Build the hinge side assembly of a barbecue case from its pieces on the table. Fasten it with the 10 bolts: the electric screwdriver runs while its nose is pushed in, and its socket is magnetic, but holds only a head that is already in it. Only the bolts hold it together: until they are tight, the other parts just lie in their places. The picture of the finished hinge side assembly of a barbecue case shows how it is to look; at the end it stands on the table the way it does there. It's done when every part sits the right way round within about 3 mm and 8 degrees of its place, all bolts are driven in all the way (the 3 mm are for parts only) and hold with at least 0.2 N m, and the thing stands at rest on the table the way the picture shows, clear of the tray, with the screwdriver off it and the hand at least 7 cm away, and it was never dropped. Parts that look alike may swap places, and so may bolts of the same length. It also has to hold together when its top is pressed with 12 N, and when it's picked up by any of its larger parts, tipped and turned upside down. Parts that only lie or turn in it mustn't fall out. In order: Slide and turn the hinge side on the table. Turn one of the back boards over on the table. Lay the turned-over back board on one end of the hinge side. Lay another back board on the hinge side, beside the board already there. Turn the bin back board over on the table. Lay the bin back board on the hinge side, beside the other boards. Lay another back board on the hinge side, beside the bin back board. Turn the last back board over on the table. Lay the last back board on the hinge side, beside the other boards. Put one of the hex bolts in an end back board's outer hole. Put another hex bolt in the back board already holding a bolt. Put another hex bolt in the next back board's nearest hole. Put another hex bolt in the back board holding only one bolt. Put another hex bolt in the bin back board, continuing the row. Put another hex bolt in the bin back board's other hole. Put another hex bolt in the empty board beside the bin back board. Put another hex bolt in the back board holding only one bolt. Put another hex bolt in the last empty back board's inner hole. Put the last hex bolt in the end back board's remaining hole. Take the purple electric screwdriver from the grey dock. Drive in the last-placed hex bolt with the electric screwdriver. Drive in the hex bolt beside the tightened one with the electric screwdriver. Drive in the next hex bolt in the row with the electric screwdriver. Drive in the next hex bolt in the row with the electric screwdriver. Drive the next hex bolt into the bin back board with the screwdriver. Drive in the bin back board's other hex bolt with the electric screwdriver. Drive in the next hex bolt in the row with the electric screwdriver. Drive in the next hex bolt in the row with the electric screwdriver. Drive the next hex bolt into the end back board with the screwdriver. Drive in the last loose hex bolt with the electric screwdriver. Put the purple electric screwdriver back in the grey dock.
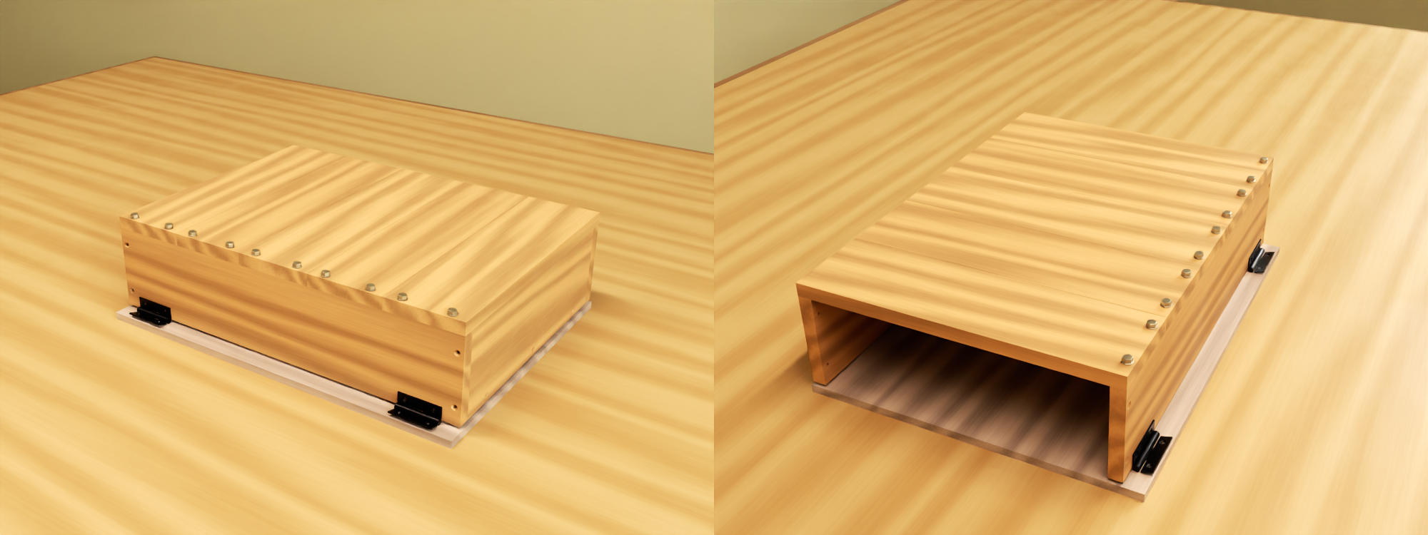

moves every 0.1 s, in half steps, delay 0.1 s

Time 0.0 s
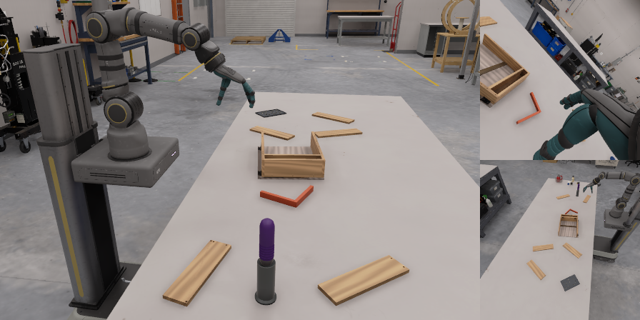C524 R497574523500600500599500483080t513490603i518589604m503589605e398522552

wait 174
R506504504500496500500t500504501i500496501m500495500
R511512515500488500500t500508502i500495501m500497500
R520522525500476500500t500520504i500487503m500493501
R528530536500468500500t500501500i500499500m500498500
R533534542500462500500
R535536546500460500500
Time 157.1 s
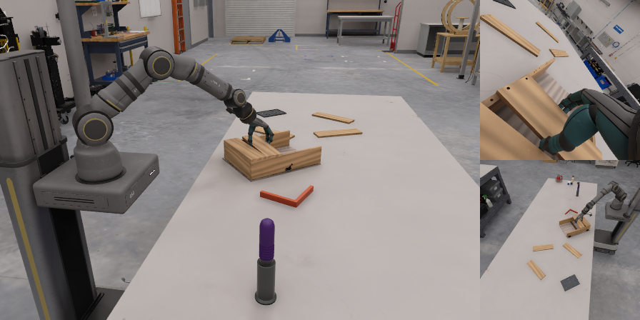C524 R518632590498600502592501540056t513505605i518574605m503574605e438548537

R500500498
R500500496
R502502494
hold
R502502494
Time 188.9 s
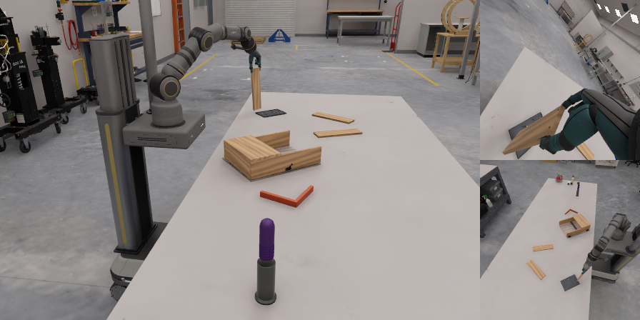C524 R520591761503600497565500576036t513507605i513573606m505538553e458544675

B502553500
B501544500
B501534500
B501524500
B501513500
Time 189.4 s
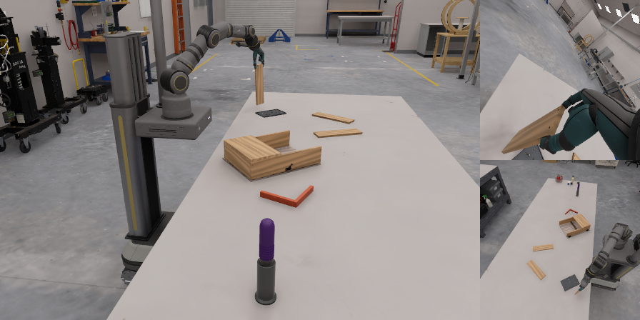C524 R525591786504600497565500576036t513507605i513573606m505538553e464544700

hold
hold
Ri500490499
hold
hold
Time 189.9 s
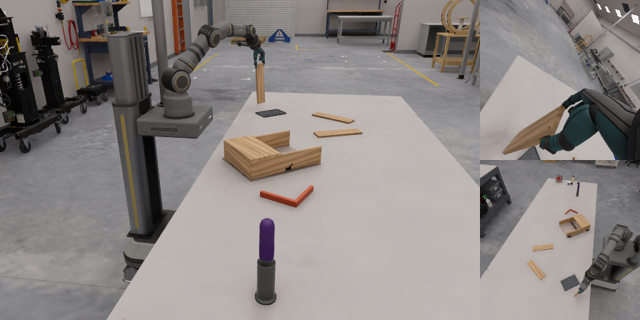C524 R526591789504600497565500576036t513507605i513572606m505538553e464544704

Rt501510499
hold
hold
Rt500509500i500491500
Rt500508500i500493500
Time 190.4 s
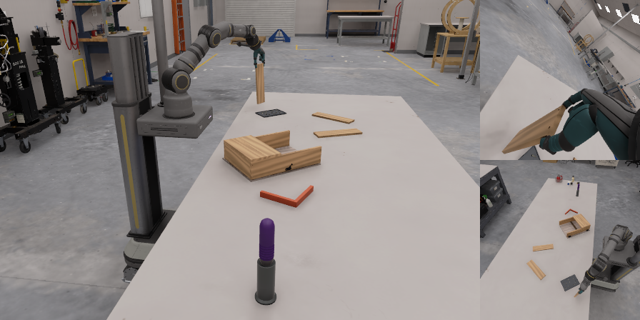C524 R526591789504600497565500576036t514507604i513572605m505538553e464544704

Rt500507500i500494500
Rt500506500
Rt500508500i501493500
R497498484i501492500
R491498459t500511499i501490500
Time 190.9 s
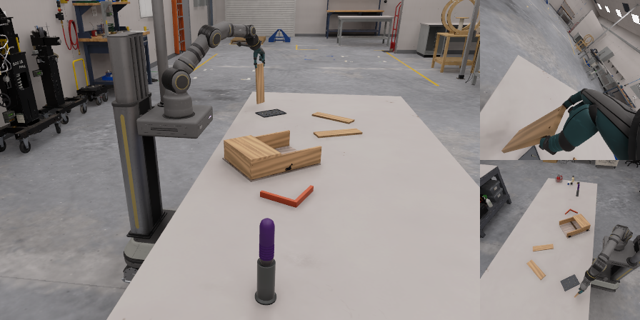C524 R526591789504600497565500576036t514506605i512573605m505538553e464544704

R484496431i501489500
R480494409t500511499
R477494396
R475494392498498502500t500510500i501490500
R475496390t500509500
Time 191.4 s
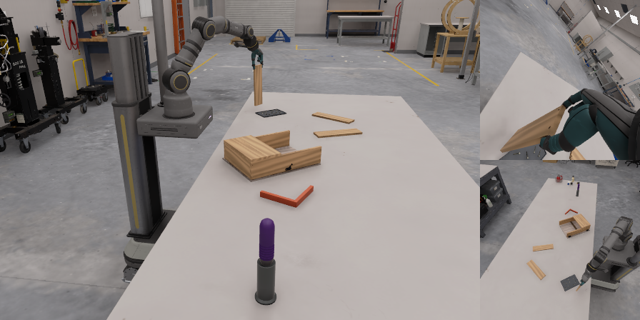C524 R522591775504600498565499576036t514507604i513573605m505538553e458533692

R477496392
R477498390t500510500
R479498390t500512499i500489499
R477500390i500488499
R479500390
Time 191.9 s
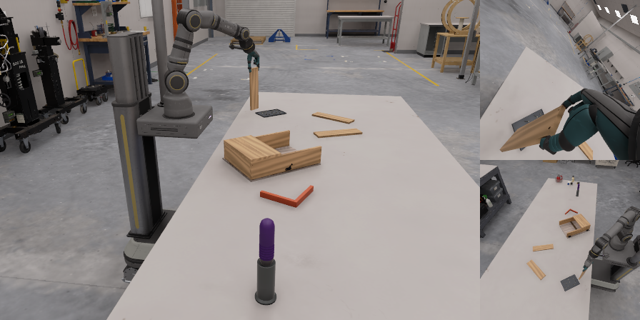C524 R516590751504600497564500577036t513507605i513572605m505538553e444524678

R477498390
R479498388t500510500i501490500
R479504390t500509500i501492500
R481514393t500508500i501493500
R481524395t500509500i500492500
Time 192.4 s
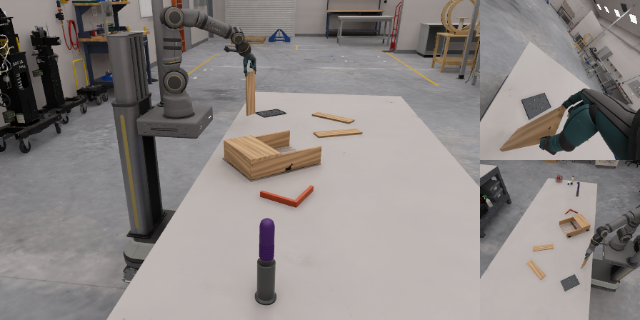C524 R511591726504600497564500577036t513506605i513572605m505538553e427522674

R481532395t500511500i500490500
R488530407504500506500t500512499i500489500
R499524428513500517500i501488500
R513514449520500525500
R522508465524500532500
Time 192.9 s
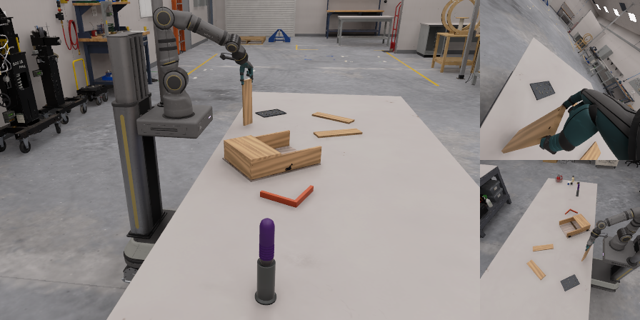C524 R507597705500600500564500577035t513507605i512573606m505538553e421522672

R526506476526500534500
R525506480526500536500t501512499
R532506474526500534500
R542508465522502527500
R559510452517500519500
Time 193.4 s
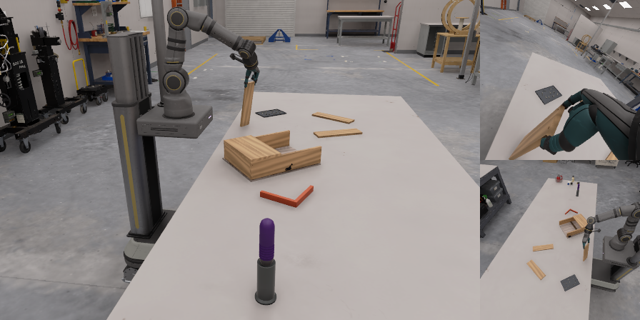C524 R512598699475595520564501577035t513507604i513573606m505538553e438523670

R572512439
R581512431504500504500
R585514429
R585516431
R582522433
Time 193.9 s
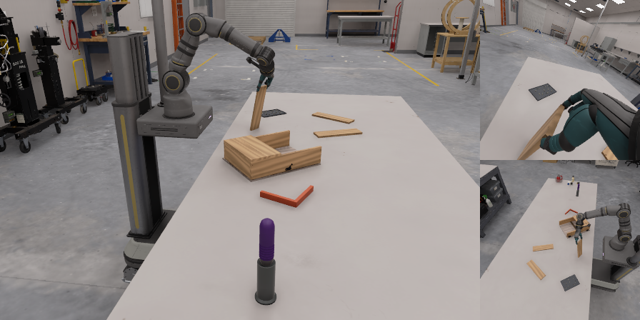C524 R527601686466590527564501577035t513507604i513573606m505538553e458529666

R580530433
R578538435498500496500
R576546437496500494500
R572556441494502494500
R566566446495502492500
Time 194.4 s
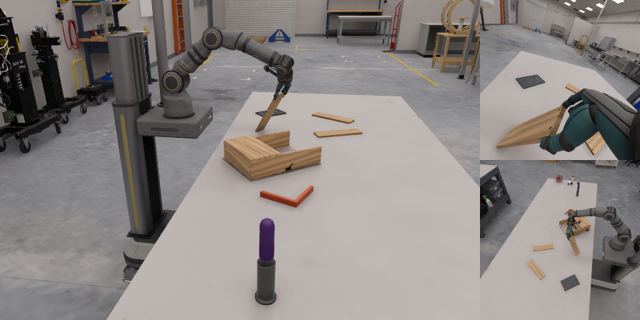C524 R545608671467591526564501577035t513507604i513573606m505538553e475544659

R559574452493502490500
R553582459491500487500
R544590467489500485500
R534596474489500485500
R521598481489502485500e518544499
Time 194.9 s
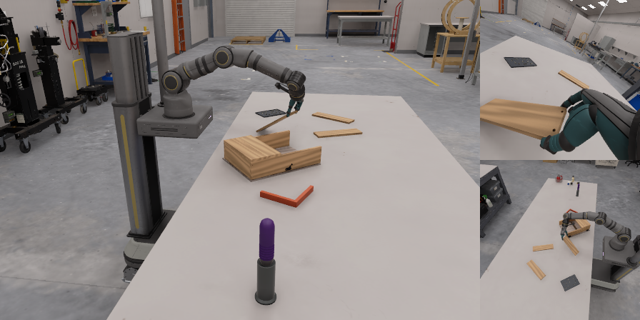C524 R558625660474594521564501577035t513508604i513572606m505538553e486562653

R513592489491502487500t501510499i500490499
R506582496493500490500t501509500i500491500
R502566498495500492500t501508500
R500554500494500494500t501506500i501494500
R500536500i501495500m500499501
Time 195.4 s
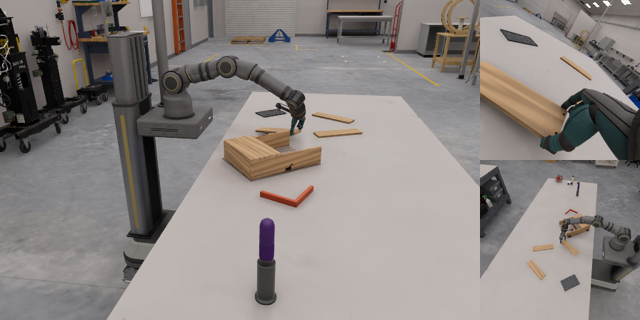C524 R562645657482597515564500577034t513508604i512572606m505538553e488570652

R500520500t501510499i501491499
Ri500489499
Rt500510499m500500499
R500498500t500508500i500492500
Rt500505500i501495500m500501500
Rt500504500i501497500m500500502
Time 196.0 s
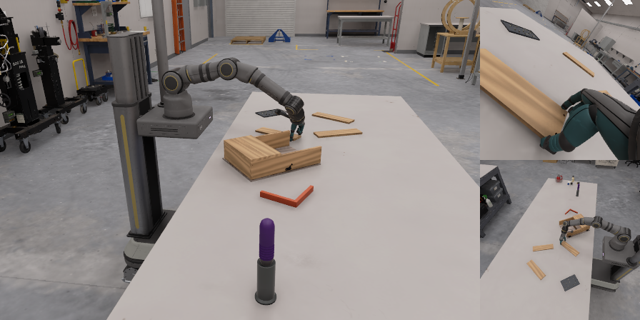C524 R562650657483598513564501577034t513507604i512572605m505538553e489572652

Rt500503500i500498500m500500501
Rt500501500i500499500m500500499
Rt500499500i499500500
Rt500498500i500501500m500500499
Rt500498500i500502500
Rt500497500i500503500
Rt500492500i500507500m500499503
Rt500489500i500510500m500500505
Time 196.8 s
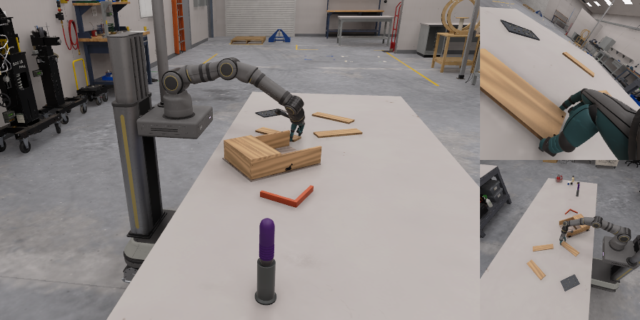C524 R562650657483598513564501577039t513504604i512575605m505538553e489572652

Rt500491500m500500505
Rm500500505
Rm500500504
Rm500499504
hold
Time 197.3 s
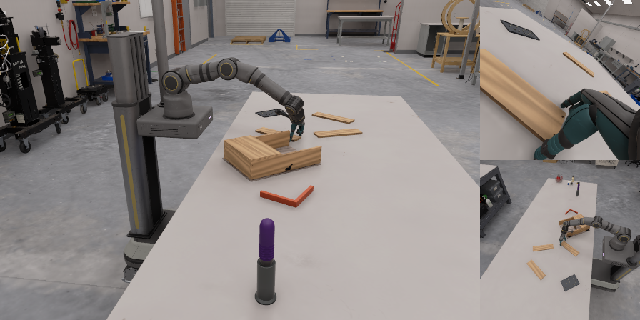C524 R562650657483598513564501577055t513493604i512585605m505537560e489572652

hold
R500492500
R498472500
R498454500
R498442500
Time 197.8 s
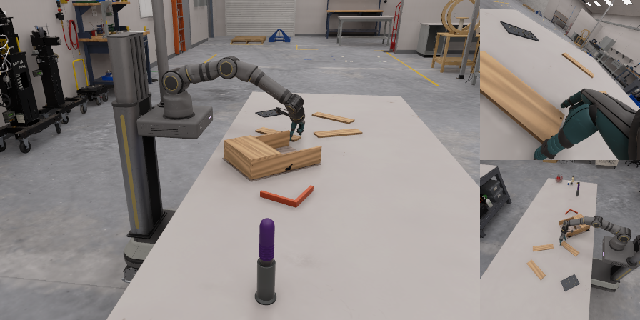C524 R562648657484598513564501577054t513493604i512585605m505536562e489571653

R500444500
R500450500
R500462498
hold
hold
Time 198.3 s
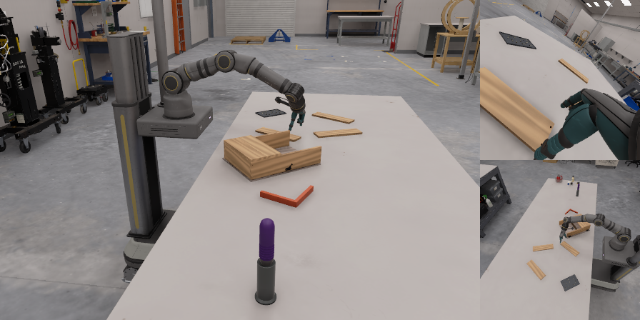C524 R562637657484598513564501577054t513493604i512585605m505536562e487564653

R500498500
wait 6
Ri502501500m499501508
Rt500498499i503503499m499507525
Rt500497499i505504499m498530540
Rt500496499m499546534
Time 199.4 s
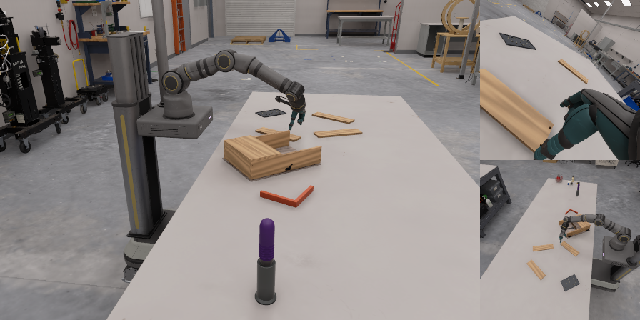C524 R562636657483598513564501577056t513493604i515585605m504538578e487564653

Rm499542518
Rm500527505
Rm500514500
hold
hold
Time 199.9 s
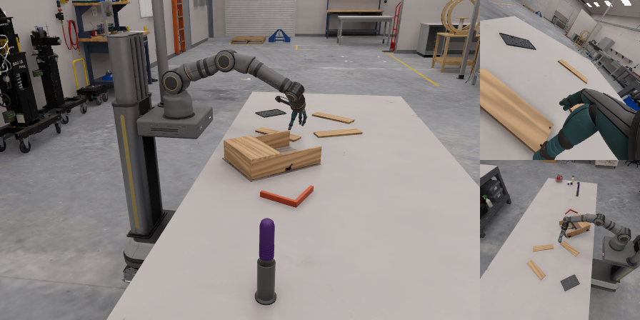C524 R562636657483598513564501577080t513489603i517587605m504587606e487564653

R500498500500502500500t500503501i500497500m500497499
R498500500498510500500t500505501
R496500502498520500500t500504501m500495500
R492500503496530500500t500503501i500502499m500499500
R492498505496538500500t500506501i500502499m500498500
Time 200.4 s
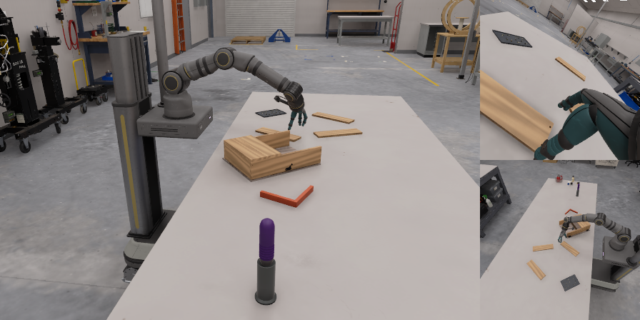C524 R562637658484598513570501571076t513494604i517581607m504585605e486562654

R492498505494542500500t500511502i500499500m500497500
R492498505494544500500t500514502i500497501m500495501
R492498505494544500500e478454533
R492498505494544500500t500492498i501506498m500502500
R492500505494544500500
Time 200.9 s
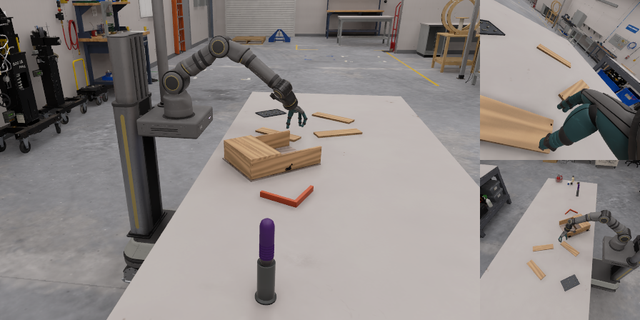C524 R560636659489598514590504544059t513507607i517577607m504580606e480550659

R490500505494542500500
R490500505494542500500
R490498505494544502500
R491500507494544502500
R491500507492544501500
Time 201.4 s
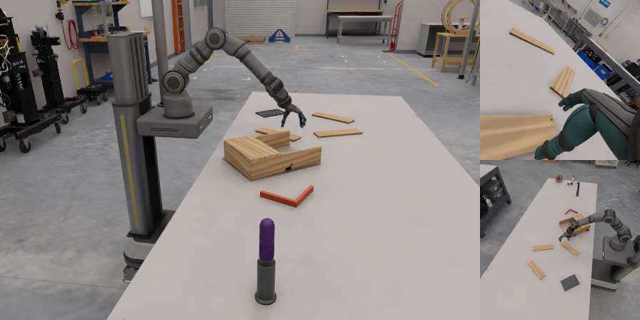C524 R558637661493599512599505511076t513495604i518583605m504584605e476543666

R493500508492542499500
R494500506494544500500
R494500506494544500500
R492500505494544502500
R492500505492542501500
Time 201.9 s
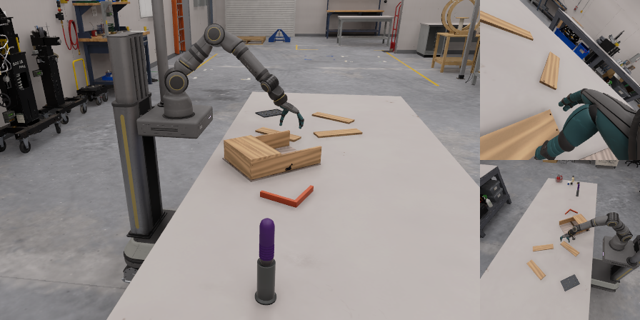C524 R557637662497600509597505477076t513495604i518583605m504584605e473541677

R492500505494542500500
R494500506492544499500
R492500505494544500500
R493498508492544499500
R491498507494544500500
